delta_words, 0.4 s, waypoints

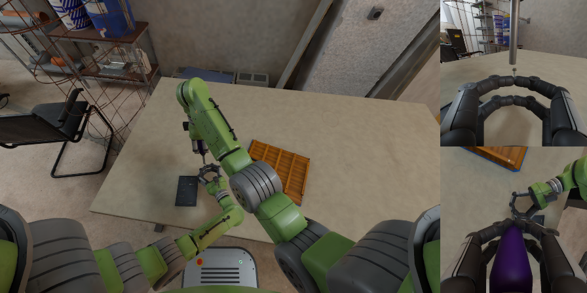R -69 604 403, 3 100 -7, -2 -7 -100, 0, tips 20 -9 144, 18 8 145, -18 13 145, -18 -17 146. L -68 772 399, -47 11 87, 88 0 47, 0, tips 18 7 130, 18 -6 130, -18 -6 131, -18 6 131. Base. Head 0 56. Camera 1597, 0 83 56, 100 0 0

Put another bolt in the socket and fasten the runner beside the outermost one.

R up 1 tipaway 0 close 1t498513493i500477487m500475487r500528487 L left 3 up 4 near 1 ccw 14t500498498i500503498m500506497r500494497 B500500500
